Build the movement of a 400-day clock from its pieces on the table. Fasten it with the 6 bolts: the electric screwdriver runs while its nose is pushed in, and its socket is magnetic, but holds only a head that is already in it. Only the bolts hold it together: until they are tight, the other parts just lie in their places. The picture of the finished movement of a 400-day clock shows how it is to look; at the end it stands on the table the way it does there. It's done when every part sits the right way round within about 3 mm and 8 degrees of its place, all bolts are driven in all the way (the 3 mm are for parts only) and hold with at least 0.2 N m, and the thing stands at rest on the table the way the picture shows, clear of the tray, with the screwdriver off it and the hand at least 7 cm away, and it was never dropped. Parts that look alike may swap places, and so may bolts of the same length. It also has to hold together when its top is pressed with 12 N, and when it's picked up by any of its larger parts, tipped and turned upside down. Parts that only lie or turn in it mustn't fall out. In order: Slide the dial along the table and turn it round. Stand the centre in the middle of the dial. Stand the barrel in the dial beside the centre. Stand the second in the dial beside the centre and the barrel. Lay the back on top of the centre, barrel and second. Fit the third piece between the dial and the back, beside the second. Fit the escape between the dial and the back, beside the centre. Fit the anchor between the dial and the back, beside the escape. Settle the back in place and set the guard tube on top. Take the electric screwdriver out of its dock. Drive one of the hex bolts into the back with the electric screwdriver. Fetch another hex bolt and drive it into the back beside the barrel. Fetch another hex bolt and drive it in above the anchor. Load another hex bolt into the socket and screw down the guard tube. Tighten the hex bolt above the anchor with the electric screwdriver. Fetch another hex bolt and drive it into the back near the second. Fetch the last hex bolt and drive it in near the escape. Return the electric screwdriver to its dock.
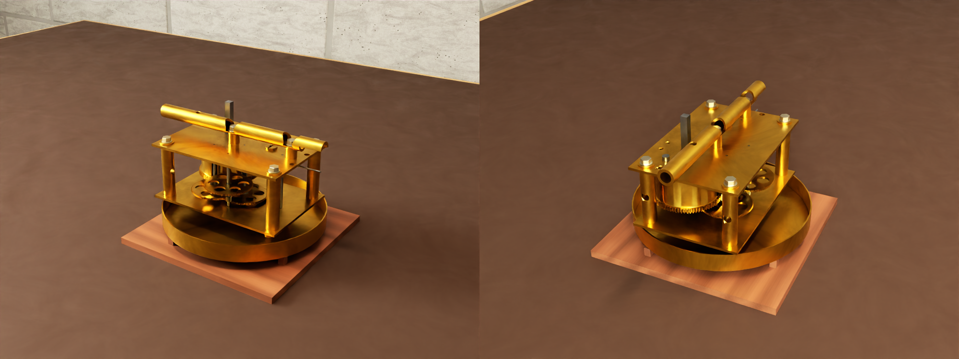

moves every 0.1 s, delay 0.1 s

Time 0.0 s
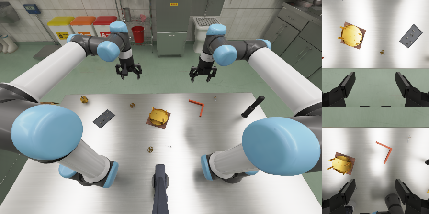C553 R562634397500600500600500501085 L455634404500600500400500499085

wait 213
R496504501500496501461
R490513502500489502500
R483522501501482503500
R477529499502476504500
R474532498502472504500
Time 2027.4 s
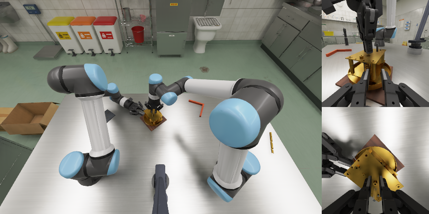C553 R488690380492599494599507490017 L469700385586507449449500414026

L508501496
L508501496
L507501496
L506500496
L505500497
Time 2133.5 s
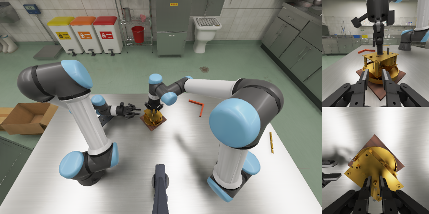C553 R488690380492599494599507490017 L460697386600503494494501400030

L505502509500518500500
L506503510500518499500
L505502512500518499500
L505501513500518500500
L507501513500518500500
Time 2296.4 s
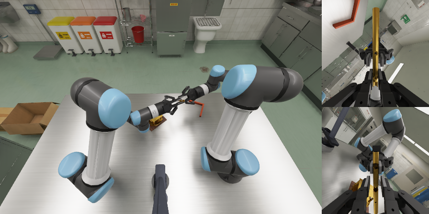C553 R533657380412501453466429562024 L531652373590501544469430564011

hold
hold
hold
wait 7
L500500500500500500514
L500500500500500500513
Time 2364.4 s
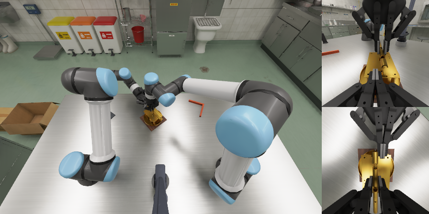C553 R485682379495600505577500564011 L479691394563526426424501435000

hold
hold
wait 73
L500501498
hold
hold
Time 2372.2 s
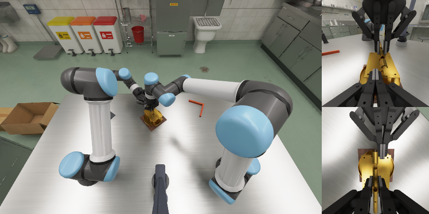C553 R485682379495600505577500564011 L479691394563526427424501435000

hold
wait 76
L500500500
hold
L500499500
L499497500
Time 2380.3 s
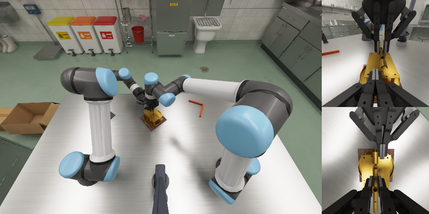C553 R485682379495600505577500564011 L479691394563526427424501435000

L500500500
hold
R500500500
hold
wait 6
L497498504
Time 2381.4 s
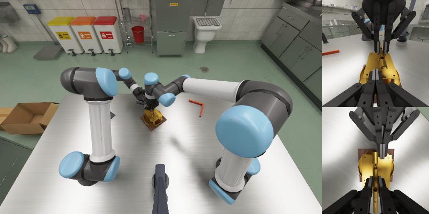C553 R485682379495600505577500564011 L479690394563526427424501435000

L492495509500501500500
L488496512501501501500
L486500513502501501500
L486506510503501501500
L487511506503500503540
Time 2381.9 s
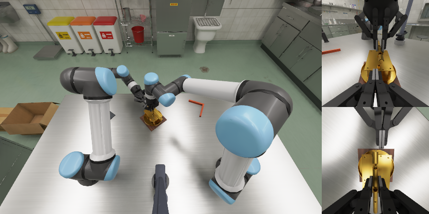C553 R485682379495600505577500564011 L474690399562528426423501436000

L488512504503500503540
L488511504504500503540
L492507502503500502540
L497502500501500501540
hold
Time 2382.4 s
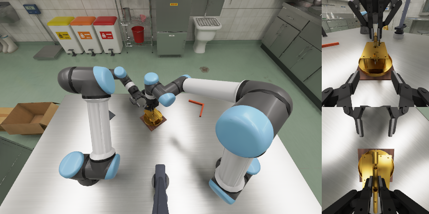C553 R485682379495600505577500564011 L468695401560534428423501436084

L500500500
hold
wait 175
L500500500500500500460
R500497500 L503497498499500499460
R500493500 L507494495497500498460
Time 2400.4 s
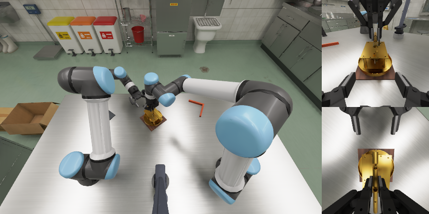C553 R485682379495600505577500564011 L468695401560534428423501436073

R500489500 L509491492496500498461
R499489501 L509491492496500497500
R499492501 L509492491497500497500
L509495490497500498500
R500499500 L508498490
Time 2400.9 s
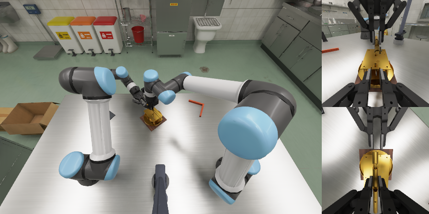C553 R485677379495600505577500564011 L472691397562528426423500436018

L506500492
L504500495
L501500498
hold
hold
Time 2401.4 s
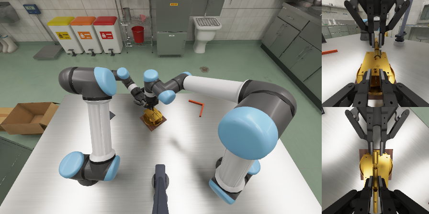C553 R485677379495600505577500564011 L475690393562526426423500436019

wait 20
L502500498
L503500496
L504500496
L504501496
L504501495499500499500
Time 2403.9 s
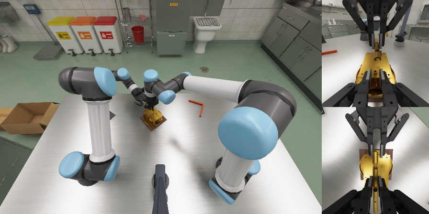C553 R485677379495600505577500564011 L476690392562526426423500436019

L503500496
L503500497
L502500498
L501500498
hold
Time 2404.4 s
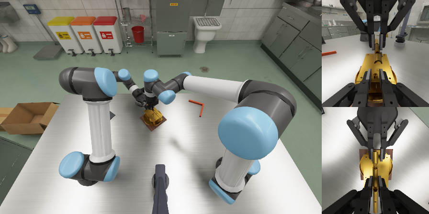C553 R485677379495600505577500564011 L478691390562525426423500436019

hold
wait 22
L500500500500500500482
hold
hold
hold
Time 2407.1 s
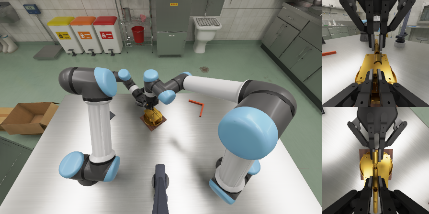C553 R485677379495600505577500564011 L478690390562525426423500436009

hold
hold
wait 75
L500500499500499500500
hold
L500500500500499500500
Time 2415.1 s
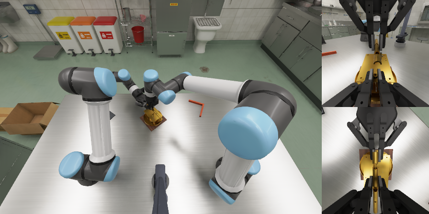C553 R485677379495600505577500564011 L478690390563525426424500435009

L500501499500499500500
L500501499500498500500
hold
hold
hold
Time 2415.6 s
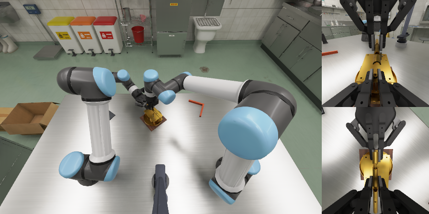C553 R485677379495600505577500564011 L478690390564525427425500434009

hold
hold
hold
hold
hold
hold
hold
hold
hold
hold
hold
hold
hold
hold
hold
hold
hold
hold
hold
hold
hold
hold
hold
hold
hold
hold
hold
hold
hold
hold
hold
hold
hold
hold
hold
hold
hold
hold
hold
hold
hold
hold
hold
hold
hold
hold
hold
hold
hold
hold
hold
hold
hold
hold
hold
hold
hold
hold
hold
hold
hold
hold
hold
hold
hold
hold
hold
hold
hold
hold
hold
hold
hold
hold
L500501499
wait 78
L500500499
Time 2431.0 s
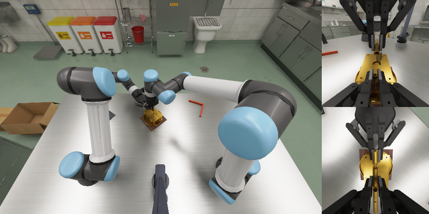C553 R485677379495600505577500564011 L478690390564525427425500434009

hold
hold
hold
hold
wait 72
L501500499500500500514
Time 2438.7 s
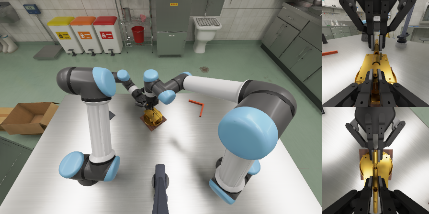C553 R485677379495600505577500564011 L478690389564525427425500434009

L501500499500500500507
L500500500
hold
hold
hold
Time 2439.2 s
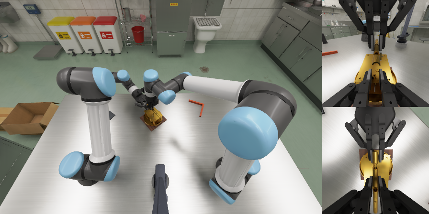C553 R485677379495600505577500564011 L478690389564525427425500434016

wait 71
L500499501
L498497503
L495496505
L493496507
L492497508
L491498509
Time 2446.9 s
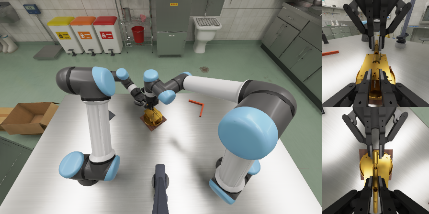C553 R485677379495600505577500564011 L476689392564525428425500434016

L492500509499501499500
L493503508498501498500
L495507506496501496500
L498510504494501495500
L499512503493501495500
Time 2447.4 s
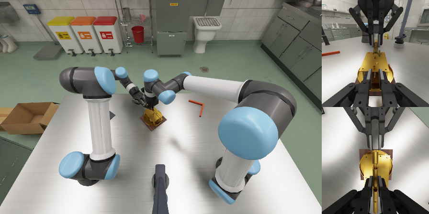C553 R485677380495600505577500564011 L472690396564520426424501435016

L499511503493501495500
L499512502494501494500
L500512500495501495500
L502510497496500497500
L505506494497500498500
